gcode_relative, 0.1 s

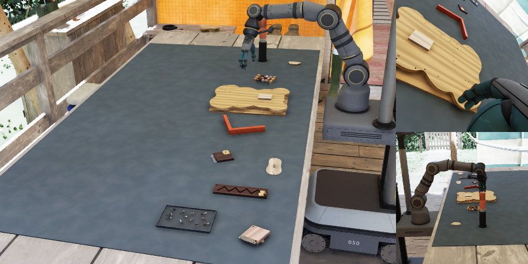R 511 33 99, -7 -9 -99, 36 93 -11, 67, tips 13 -1 105, 20 79 106, 5 80 105. Base. Camera 171 2074 831, 24 -85 -46, -97 -25 -4

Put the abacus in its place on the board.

G91 G1 X-4.8 Y-14.9 Z-9.1 A1.3 B-0.7 C3.7 S67.9
